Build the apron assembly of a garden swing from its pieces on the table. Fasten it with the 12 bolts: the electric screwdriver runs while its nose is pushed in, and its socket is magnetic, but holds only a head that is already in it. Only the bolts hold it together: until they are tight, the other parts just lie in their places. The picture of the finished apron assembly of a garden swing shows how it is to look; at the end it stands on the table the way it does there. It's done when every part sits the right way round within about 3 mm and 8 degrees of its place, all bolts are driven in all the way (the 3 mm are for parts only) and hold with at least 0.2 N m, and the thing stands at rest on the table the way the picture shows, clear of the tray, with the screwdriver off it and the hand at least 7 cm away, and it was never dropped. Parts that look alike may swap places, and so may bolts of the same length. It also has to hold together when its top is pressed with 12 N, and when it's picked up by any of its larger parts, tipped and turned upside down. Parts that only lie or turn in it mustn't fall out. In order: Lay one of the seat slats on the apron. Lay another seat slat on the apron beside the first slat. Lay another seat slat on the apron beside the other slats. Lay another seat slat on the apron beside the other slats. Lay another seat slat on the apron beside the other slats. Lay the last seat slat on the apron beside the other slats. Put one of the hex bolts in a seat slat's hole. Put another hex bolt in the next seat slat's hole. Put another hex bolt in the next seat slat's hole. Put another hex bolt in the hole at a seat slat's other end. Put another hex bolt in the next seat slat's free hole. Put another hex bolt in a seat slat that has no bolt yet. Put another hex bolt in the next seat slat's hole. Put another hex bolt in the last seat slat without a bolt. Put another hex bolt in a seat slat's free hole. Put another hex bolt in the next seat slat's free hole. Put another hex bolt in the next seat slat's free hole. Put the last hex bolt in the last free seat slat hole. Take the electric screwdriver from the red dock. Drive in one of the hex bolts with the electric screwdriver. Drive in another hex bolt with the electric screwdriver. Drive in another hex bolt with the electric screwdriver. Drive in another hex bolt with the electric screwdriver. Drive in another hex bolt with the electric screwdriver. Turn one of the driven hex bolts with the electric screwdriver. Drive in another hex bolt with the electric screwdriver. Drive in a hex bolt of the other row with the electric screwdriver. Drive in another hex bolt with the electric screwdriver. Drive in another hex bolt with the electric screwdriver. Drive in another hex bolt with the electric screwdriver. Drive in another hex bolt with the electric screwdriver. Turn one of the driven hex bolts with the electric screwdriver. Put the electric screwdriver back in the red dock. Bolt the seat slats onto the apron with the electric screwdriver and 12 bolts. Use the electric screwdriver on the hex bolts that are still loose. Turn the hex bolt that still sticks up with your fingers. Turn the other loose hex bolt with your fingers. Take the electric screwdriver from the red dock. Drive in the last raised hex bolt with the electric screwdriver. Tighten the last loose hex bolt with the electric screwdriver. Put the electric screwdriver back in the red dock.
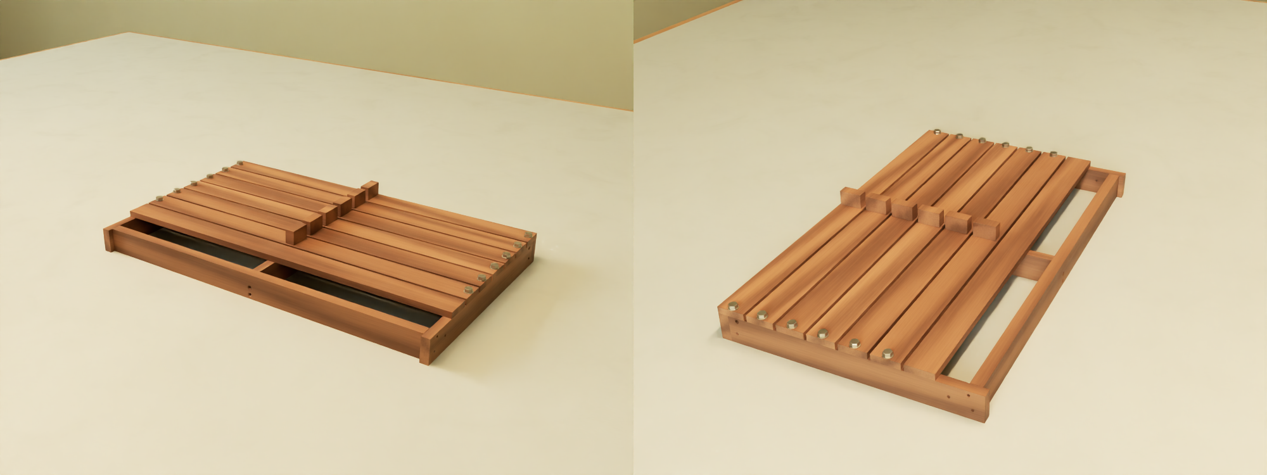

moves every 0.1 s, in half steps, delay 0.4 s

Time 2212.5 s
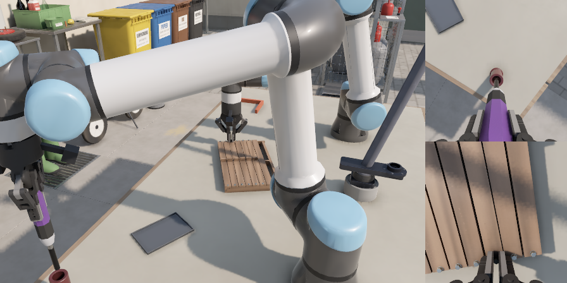C528 R516663564501600500401501512006 L417606384500600500521500402027

hold
hold
hold
hold
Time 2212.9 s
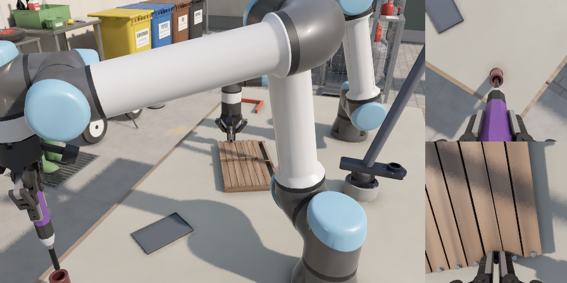C528 R516663564501600500401501512006 L417606384500600500521500402027

hold
hold
hold
hold
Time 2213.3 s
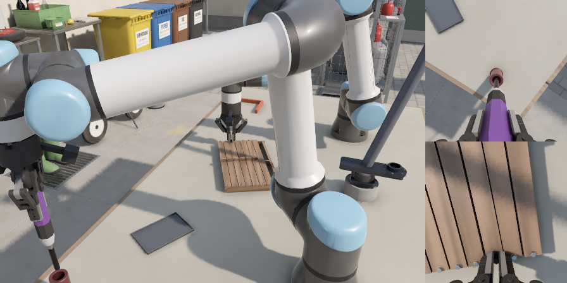C528 R516663564501600500401501512006 L417606384500600500521500402027

hold
hold
hold
hold
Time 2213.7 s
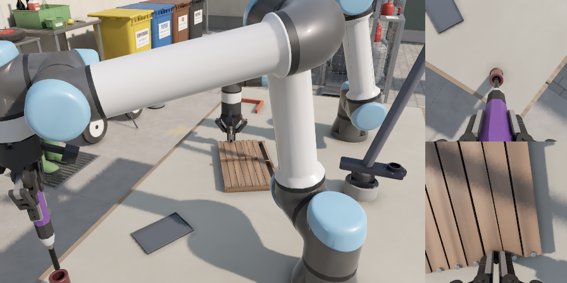C528 R516663564501600500401501512006 L417606384500600500521500402027

hold
hold
hold
hold
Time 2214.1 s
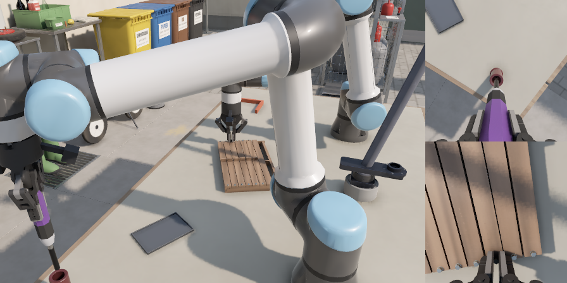C528 R516663564501600500401501512006 L417606384500600500521500402027

hold
hold
hold
hold
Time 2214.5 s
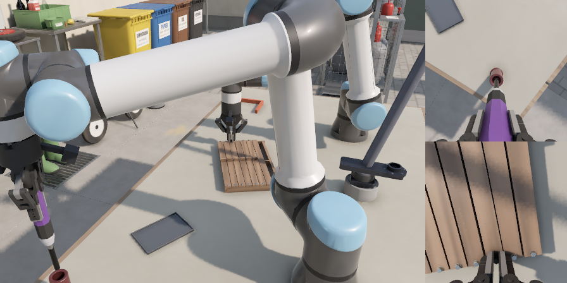C528 R516663564501600500401501512006 L417606384500600500521500402027

hold
hold
hold
hold
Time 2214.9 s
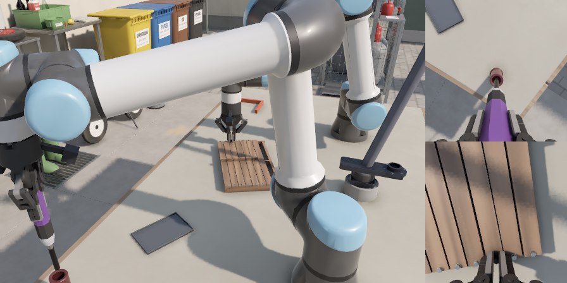C528 R516663564501600500401501512006 L417606384500600500521500402027

hold
hold
hold
hold
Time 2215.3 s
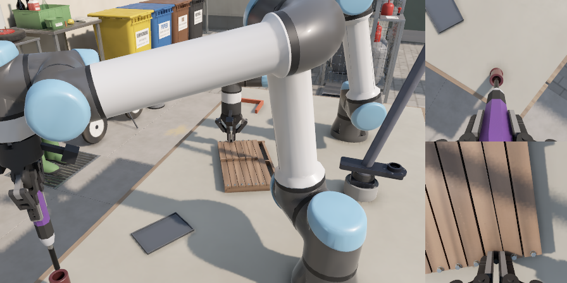C528 R516663564501600500401501512006 L417606384500600500521500402027

hold
hold
hold
hold
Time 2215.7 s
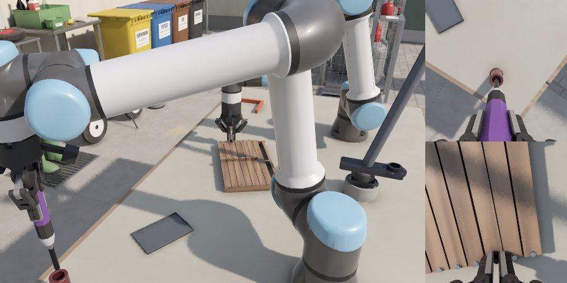C528 R516663564501600500401501512006 L417606384500600500521500402027

hold
hold
hold
hold
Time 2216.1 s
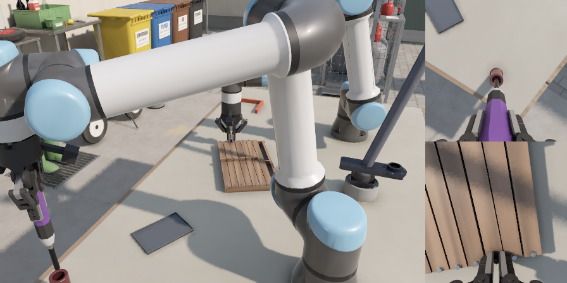C528 R516663564501600500401501512006 L417606384500600500521500402027

hold
hold
hold
hold
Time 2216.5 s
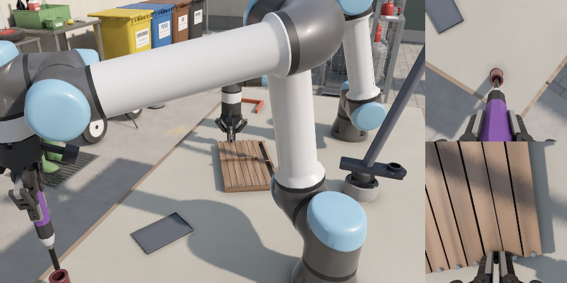C528 R516663564501600500401501512006 L417606384500600500521500402027

hold
hold
hold
hold
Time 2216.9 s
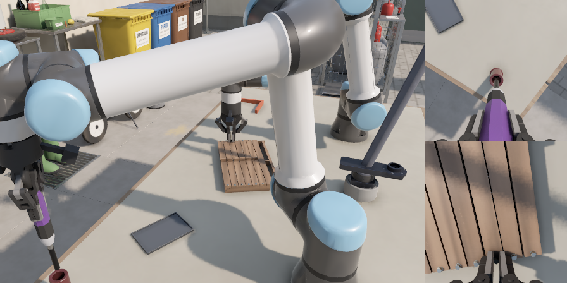C528 R516663564501600500401501512006 L417606384500600500521500402027

hold
hold
hold
hold
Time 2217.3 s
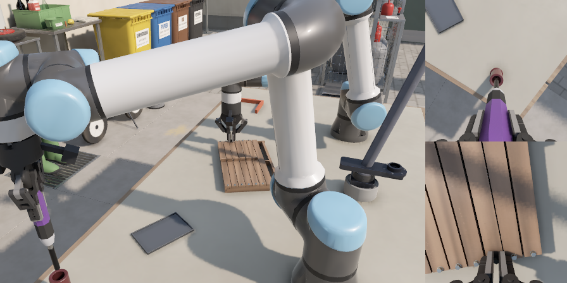C528 R516663564501600500401501512006 L417606384500600500521500402027

hold
hold
hold
hold
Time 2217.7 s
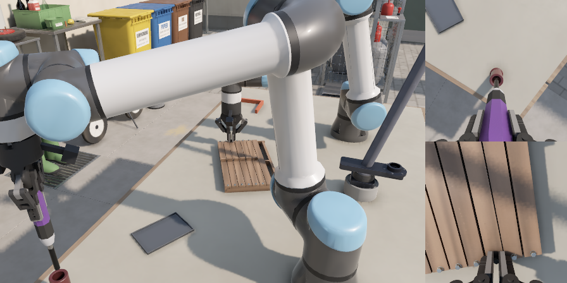C528 R516663564501600500401501512006 L417606384500600500521500402027

hold
hold
hold
hold
